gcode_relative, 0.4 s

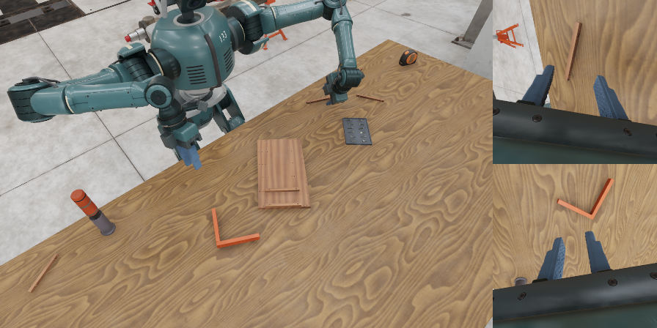R 399 -258 246, 29 0 -96, 93 23 28, 30. L 312 404 77, -57 25 -79, 71 -33 -62, 56. Base. Camera 926 -431 851, -54 35 -76, 62 78 -7

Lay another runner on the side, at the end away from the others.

T2 G91 G1 X-12.5 Y24.6 Z-21.9 A1.3 B1.7 C0.5 S56.3
